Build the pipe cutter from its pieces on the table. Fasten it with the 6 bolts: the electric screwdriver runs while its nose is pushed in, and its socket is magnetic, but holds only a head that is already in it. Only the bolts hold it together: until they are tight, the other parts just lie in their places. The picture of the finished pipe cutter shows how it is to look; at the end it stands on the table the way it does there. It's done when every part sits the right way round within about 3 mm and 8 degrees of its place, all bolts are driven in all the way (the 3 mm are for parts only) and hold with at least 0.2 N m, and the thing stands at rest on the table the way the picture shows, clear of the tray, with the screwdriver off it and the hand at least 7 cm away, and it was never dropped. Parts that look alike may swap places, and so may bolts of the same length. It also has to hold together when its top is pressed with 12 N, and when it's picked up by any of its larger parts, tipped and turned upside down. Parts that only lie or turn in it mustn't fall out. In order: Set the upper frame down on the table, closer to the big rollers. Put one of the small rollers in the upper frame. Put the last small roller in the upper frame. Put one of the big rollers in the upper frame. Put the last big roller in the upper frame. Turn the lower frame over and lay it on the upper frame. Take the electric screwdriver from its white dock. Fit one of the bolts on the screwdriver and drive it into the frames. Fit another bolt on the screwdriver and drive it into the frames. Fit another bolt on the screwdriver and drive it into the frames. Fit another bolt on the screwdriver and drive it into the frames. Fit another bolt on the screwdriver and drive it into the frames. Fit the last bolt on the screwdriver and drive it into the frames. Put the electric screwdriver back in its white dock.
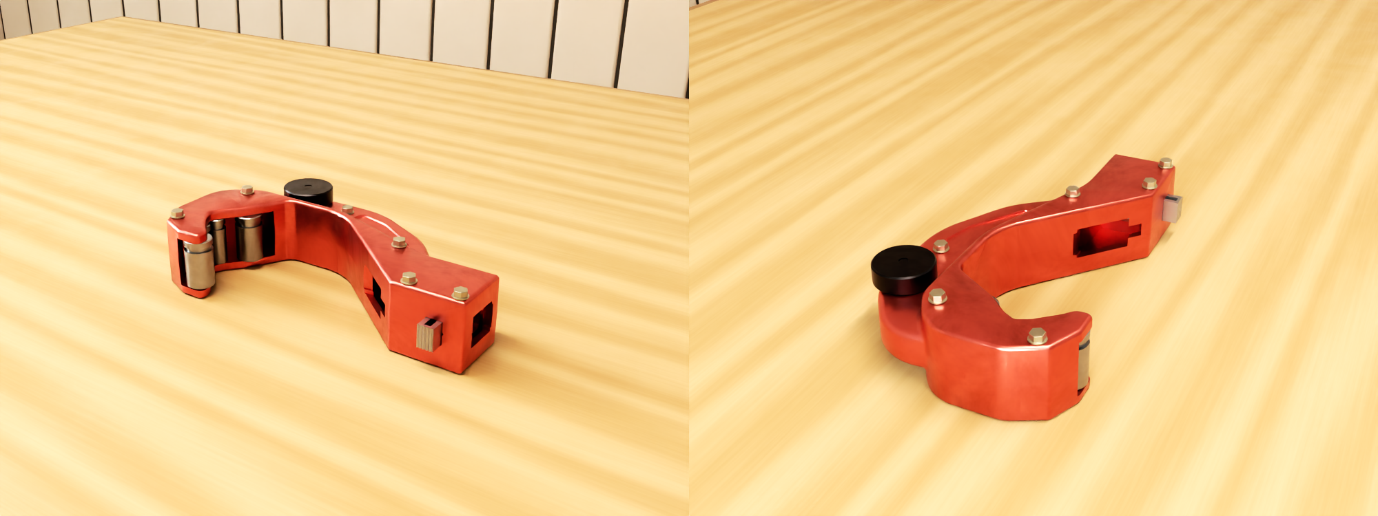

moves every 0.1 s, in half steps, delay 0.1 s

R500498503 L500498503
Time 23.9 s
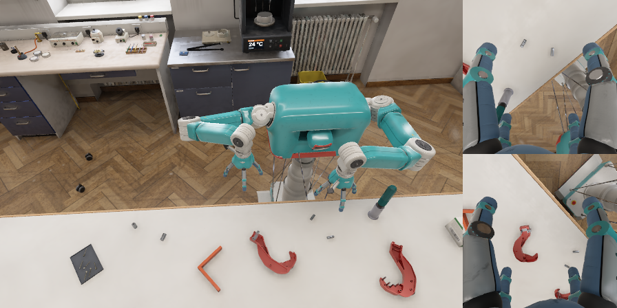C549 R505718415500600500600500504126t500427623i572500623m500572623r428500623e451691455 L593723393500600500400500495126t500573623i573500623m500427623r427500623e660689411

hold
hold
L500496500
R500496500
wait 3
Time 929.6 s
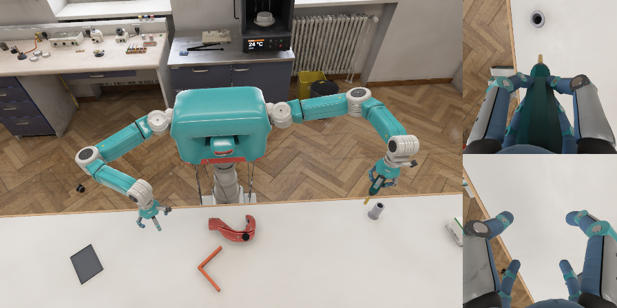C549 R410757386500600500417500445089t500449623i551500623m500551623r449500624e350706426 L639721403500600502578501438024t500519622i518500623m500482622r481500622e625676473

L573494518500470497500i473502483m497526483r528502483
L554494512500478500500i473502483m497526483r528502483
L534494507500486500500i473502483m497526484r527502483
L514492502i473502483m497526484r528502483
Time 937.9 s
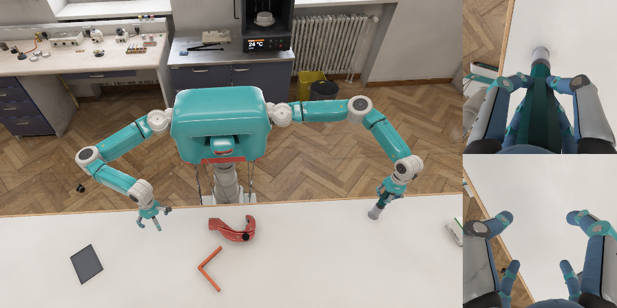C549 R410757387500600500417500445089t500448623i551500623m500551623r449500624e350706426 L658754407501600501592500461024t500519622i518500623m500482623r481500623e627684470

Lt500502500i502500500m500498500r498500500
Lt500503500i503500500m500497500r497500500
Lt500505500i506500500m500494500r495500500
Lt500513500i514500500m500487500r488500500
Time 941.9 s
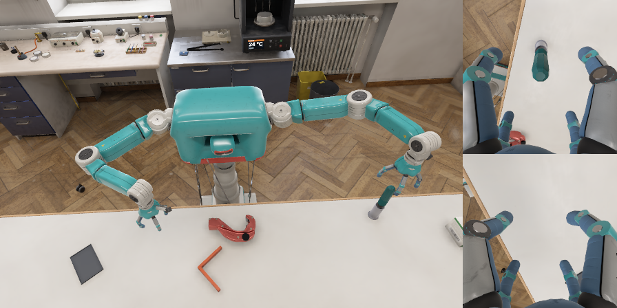C549 R410757387500600500417500445089t500448623i551500623m500551623r449500624e350706426 L658724407501600501592500461120t500567623i566500623m500434623r434500623e625678471

done
